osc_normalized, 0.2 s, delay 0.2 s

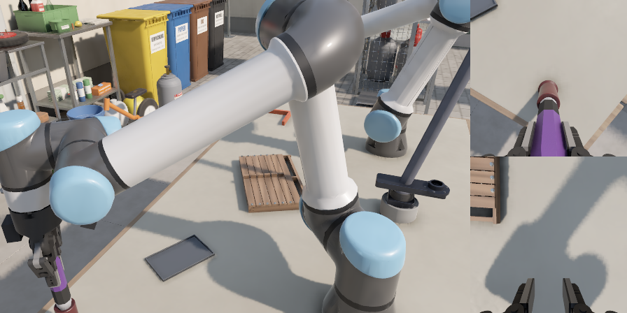R 384 -329 930, -1 -1 -100, 51 -86 0, 30. L 591 672 939, 0 1 -100, -56 83 1, 27. Camera 72 1046 1454, 34 -82 -47, -93 -38 -2

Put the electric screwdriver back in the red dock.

[0.000, 0.000, 0.000, 0.000, 0.000, 0.000, 0.30, 0.000, 0.002, -0.003, 0.000, 0.000, 0.000, 0.59]
